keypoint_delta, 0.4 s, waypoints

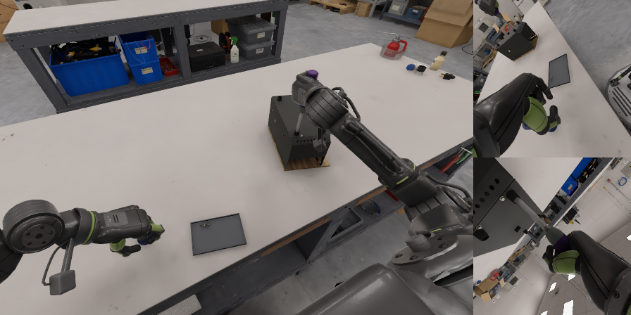R 236 320 590, 66 11 75, -74 26 62, 0, tips 35 64 103, 20 39 66, 5 37 67, -9 32 64, -24 35 64. L -213 512 210, 3 100 2, -85 4 -53, 6, tips 18 -32 107, 18 -62 108, 7 -44 74, -10 -40 66, -21 -39 60. Base. Head -26 46. Camera 607, 0 72 70, 100 0 0

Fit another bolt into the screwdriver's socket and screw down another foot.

R500506501500496499500497499t499501500i501508491m500509491r499510487l501506482 L500500501497500497504500501t500500500i500500500m500500500r500500500l500500499 B500500500 E501500
